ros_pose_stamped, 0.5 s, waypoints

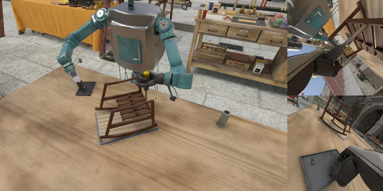R 507 -160 4, -12 14 -98, 54 84 5, 0, tips 18 40 105, 19 53 107, 6 45 63. L 575 286 252, 77 -64 -5, 64 77 1, 0, tips 36 -63 103, 20 -36 70, 6 -35 69. Base. Camera 1086 590 678, -68 -34 -65, -46 89 1
right_pose: {position: {x: 0.5072, y: -0.1599, z: 0.0040}, orientation: {x: -0.280, y: -0.956, z: -0.049, w: 0.078}}
right_gripper: {position: 0.0000}
right_thumb: {thumb_x: 0.0181, thumb_y: 0.0401, thumb_z: 0.1051}
right_index: {index_x: 0.0191, index_y: 0.0534, index_z: 0.1068}
right_middle: {middle_x: 0.0064, middle_y: 0.0451, middle_z: 0.0627}
left_pose: {position: {x: 0.5748, y: 0.2858, z: 0.2518}, orientation: {x: 0.251, y: 0.681, z: -0.233, w: 0.648}}
left_gripper: {position: 0.0000}
left_thumb: {thumb_x: 0.0356, thumb_y: -0.0628, thumb_z: 0.1030}
left_index: {index_x: 0.0199, index_y: -0.0357, index_z: 0.0699}
left_middle: {middle_x: 0.0059, middle_y: -0.0351, middle_z: 0.0689}
base: {forward: 0.0000, left: 0.0000, turn_left: 0.000}

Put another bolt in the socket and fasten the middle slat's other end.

right_pose: {position: {x: 0.5081, y: -0.1604, z: 0.0164}, orientation: {x: -0.280, y: -0.956, z: -0.049, w: 0.078}}
right_thumb: {thumb_x: 0.0182, thumb_y: 0.0411, thumb_z: 0.1047}
right_index: {index_x: 0.0193, index_y: 0.0524, index_z: 0.1066}
right_middle: {middle_x: 0.0065, middle_y: 0.0442, middle_z: 0.0674}
left_pose: {position: {x: 0.5740, y: 0.2863, z: 0.2672}, orientation: {x: 0.250, y: 0.679, z: -0.235, w: 0.649}}
left_thumb: {thumb_x: 0.0344, thumb_y: -0.0645, thumb_z: 0.1025}
left_index: {index_x: 0.0220, index_y: -0.0468, index_z: 0.0559}
left_middle: {middle_x: 0.0064, middle_y: -0.0470, middle_z: 0.0582}
